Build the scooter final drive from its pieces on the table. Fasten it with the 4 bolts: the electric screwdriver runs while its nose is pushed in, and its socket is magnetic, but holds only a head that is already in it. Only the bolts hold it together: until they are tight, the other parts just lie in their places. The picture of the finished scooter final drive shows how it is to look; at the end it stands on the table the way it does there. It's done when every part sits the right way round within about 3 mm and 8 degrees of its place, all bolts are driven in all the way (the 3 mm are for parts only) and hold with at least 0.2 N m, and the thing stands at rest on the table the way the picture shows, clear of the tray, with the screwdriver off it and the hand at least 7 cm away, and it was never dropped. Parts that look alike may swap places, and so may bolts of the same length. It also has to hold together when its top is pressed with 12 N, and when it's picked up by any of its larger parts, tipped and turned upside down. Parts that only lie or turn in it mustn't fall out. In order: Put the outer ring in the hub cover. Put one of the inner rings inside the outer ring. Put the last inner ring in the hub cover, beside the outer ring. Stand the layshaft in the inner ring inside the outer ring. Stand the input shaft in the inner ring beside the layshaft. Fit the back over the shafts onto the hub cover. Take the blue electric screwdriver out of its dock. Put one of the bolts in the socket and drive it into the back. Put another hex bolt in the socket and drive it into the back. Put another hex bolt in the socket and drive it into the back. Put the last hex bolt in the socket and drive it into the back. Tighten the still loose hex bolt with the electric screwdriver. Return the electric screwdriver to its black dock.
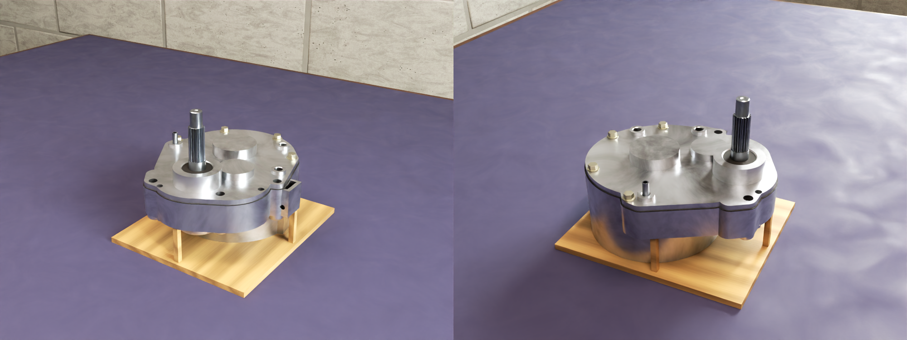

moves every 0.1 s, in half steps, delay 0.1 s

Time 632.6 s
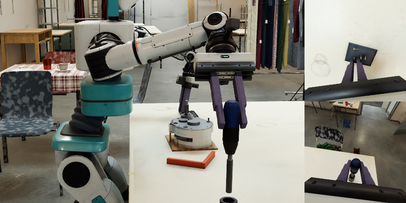C512 R541561470503571429400500496034e469536533 L534629776481598490550500413013e478538805

hold
hold
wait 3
L500500502
L502500504
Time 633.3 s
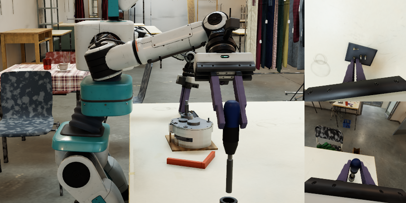C512 R541561470503571429400500495034e469536533 L534629776481598490550500413006e478538805

L506498505
L510500505
L511502507500500498500
L513502507502500496500
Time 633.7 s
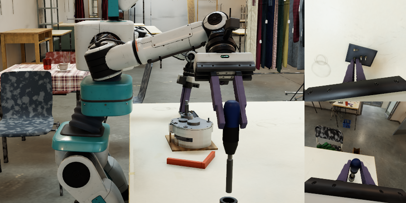C512 R541561470503571429400500495034e469536533 L535628777481598490550500413006e479538804

L513502507505500492500
L510504505507500487500
L506506505510500483500
L502508504512500481500
